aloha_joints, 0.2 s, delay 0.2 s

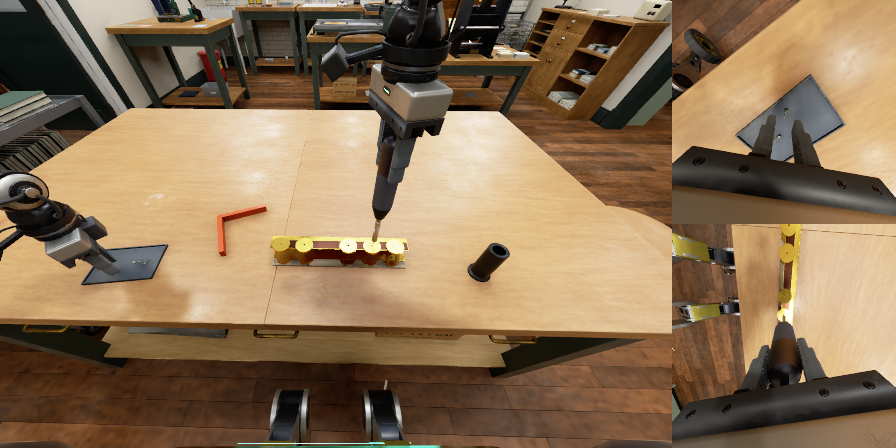R joints 121 28 -104 99 -63 87 -38, 416 -83 267, 0 0 -100, 97 26 0, 37. L joints 109 79 -132 88 -86 67 140, 385 502 36, -1 1 -100, 73 69 0, 24. Torso joints 353. Base. Head 0 48. Camera 119 0 464, 67 0 -74, 0 -100 0
[1.907, 1.385, -2.309, 1.542, -1.496, 1.169, 2.450, 0.21, 2.112, 0.480, -1.823, 1.728, -1.100, 1.512, -0.660, 0.33, 0.353, 0.000, 0.000, 0.000, -0.002, 0.838]

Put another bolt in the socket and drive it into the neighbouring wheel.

[1.907, 1.385, -2.309, 1.543, -1.497, 1.169, 2.450, 0.21, 2.104, 0.473, -1.825, 1.736, -1.106, 1.501, -0.648, 0.24, 0.353, 0.000, 0.000, 0.000, 0.000, 0.838]
